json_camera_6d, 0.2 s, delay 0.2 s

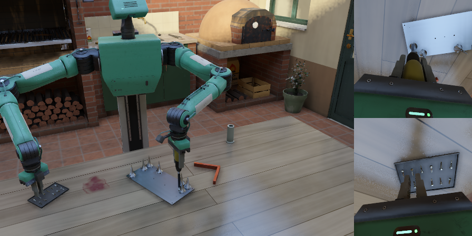R -600 322 1345, 2 91 42, 51 -37 77, 12. L 8 186 1294, 1 91 42, -46 -37 81, 34. Base. Camera 1637, -2 -91 -42
{"right": {"position": [-0.600, 0.322, 1.345], "rotation": [-0.857, -0.198, 0.475, 0.514, -0.369, 0.774], "gripper": 0.012}, "left": {"position": [0.008, 0.186, 1.294], "rotation": [-0.890, 0.202, -0.409, -0.456, -0.366, 0.812], "gripper": 0.034}, "base": [0.000, 0.000, 0.000]}

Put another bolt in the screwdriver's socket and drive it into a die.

{"right": {"position": [-0.599, 0.333, 1.350], "rotation": [-0.859, -0.193, 0.475, 0.512, -0.373, 0.774], "gripper": 0.012}, "left": {"position": [0.008, 0.186, 1.294], "rotation": [-0.890, 0.202, -0.409, -0.456, -0.366, 0.811], "gripper": 0.000}, "base": [0.000, 0.000, 0.000]}
